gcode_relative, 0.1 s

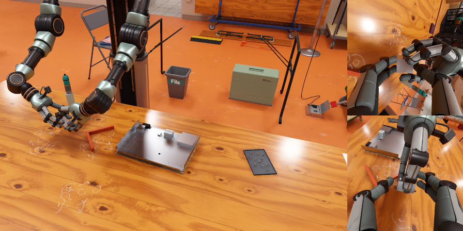R 499 2 151, 0 82 -57, 97 14 20, 50, tips 0 -34 146, 12 33 146, -12 33 146. L 502 8 145, -3 -80 -60, 4 -60 80, 29, tips 0 23 146, 12 -22 147, -12 -23 146. Base. Camera 1241 726 827, -78 -26 -57, -32 95 2

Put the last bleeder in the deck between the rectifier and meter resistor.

T1 G91 G1 X-0.6 Y-1.2 Z1.0 A0.0 B0.0 C0.0 S50.0
T2 G91 G1 X0.0 Y0.0 Z0.0 A0.0 B0.0 C0.0 S13.6
